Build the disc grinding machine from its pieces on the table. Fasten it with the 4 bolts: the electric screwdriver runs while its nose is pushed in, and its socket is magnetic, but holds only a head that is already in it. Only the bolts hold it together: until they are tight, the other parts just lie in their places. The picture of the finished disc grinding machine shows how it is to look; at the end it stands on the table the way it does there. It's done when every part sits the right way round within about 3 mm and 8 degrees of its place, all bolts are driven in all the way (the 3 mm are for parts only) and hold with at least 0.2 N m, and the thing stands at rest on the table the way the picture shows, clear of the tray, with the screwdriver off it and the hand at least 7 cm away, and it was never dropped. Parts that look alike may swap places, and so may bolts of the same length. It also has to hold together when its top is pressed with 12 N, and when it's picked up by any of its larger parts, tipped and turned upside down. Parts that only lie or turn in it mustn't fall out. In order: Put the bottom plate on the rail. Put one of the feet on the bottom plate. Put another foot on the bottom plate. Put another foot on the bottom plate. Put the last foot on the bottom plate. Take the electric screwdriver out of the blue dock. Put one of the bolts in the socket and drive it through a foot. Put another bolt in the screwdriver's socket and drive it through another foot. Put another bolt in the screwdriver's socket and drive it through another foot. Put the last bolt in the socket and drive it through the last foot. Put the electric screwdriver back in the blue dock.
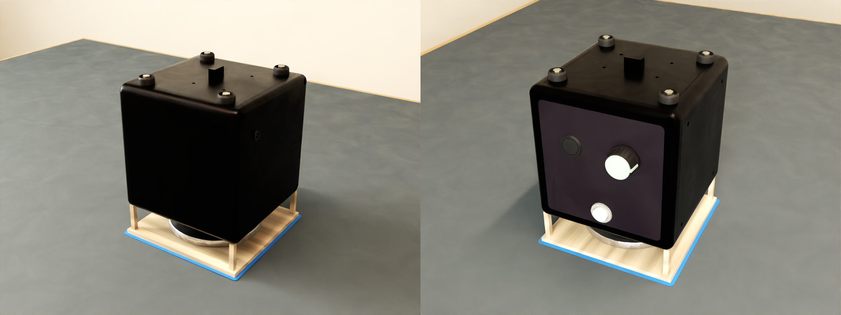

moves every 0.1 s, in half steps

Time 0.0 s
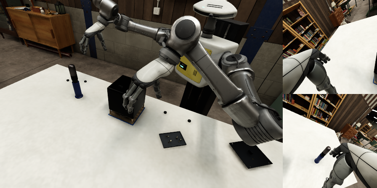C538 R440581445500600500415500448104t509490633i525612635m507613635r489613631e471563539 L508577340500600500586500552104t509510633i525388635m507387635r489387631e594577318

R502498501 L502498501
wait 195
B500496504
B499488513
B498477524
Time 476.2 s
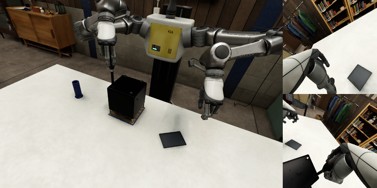C538 R473567388499600500508500400027t515527634i527569635m507570635r488547560e421563472 L568600350500600500510500600024t515478622i517421623m507453580r489457571e655539409

R500460504t498530489
R500466504t498530489
R500476504t498530490 L500498504
Rt498530490
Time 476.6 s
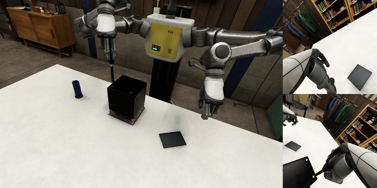C538 R474561389499600500508500400027t515527634i527569635m507570635r488547560e422559471 L568600351500600500510500600024t515478622i517421623m507453580r489457571e655539409

Rt498530490
R499496504t498530490
Rt498530490
Rt498530490
Rt498530490
Rt498530490
Rt498530490
Rt498530490
Rt498530490
Rt498530490
Rt498530490m500485493
Rt498530490
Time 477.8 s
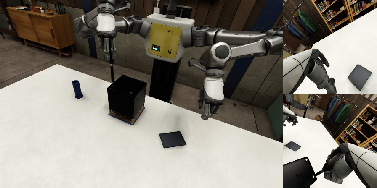C538 R474561389499600500508500400027t515527634i527569635m507570635r488547560e422558471 L568600351500600500510500600024t515478622i517421623m507453580r489457571e655539409

Rt498530490
Rt498530490
Rt498530490
Rt499530490
Rt499530490
Rt499530490
Rt499530490
Rt499530490
Rt499530490
Rt499530490
Rt499530490
Rt499530490
Rt499530490
Rt499530490
Rt499530490
Rt499530490
Rt499530490
Rt500530490
Rt500530490
Rt500530490
Rt500530490
Rt500530490
Rt500530490
Rt500530490
Rt500530490
Rt500530490
Rt500530490
Rt500530490
Rt500530490
Rt500530490
Rt500530490
Rt501530490
Rt501530490
Rt501530490
Rt501530490
Rt501530490
Rt501530490
Rt501530490
Rt501530490
Rt501530490
Rt501530490
Rt501530490
Rt501530490m498485493
Rt501530490
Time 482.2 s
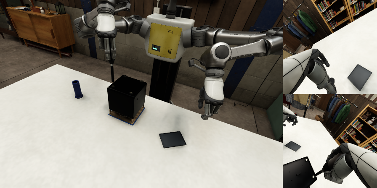C538 R474561389499600500508500400027t515527634i527569635m507570635r488547560e422558471 L568600351500600500510500600024t515478622i517421623m507453580r489457571e655539409

Rt501530490
Rt501530490
Rt501530490
Rt501530490
Rt501530490
Rt501530490
Rt501530490
Rt501530490
Rt501530490
Rt501530490
Rt501530490
Rt501530490
Rt501530490
Rt501530490
Rt501530490
Rt501530490
Rt501530490i497487496
Rt501530490
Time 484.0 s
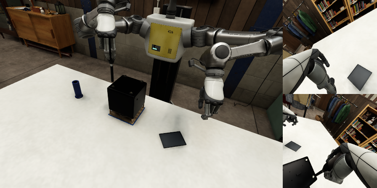C538 R474561389499600500508500400026t515527634i526570635m506570635r488547560e422558471 L568600351500600500510500600024t515478622i517421623m507453580r489457571e655539409

R496492505t501530490
R491486507500502500500t501530490
R477482515500506500500t501530490
R461480524500508500500t501530490
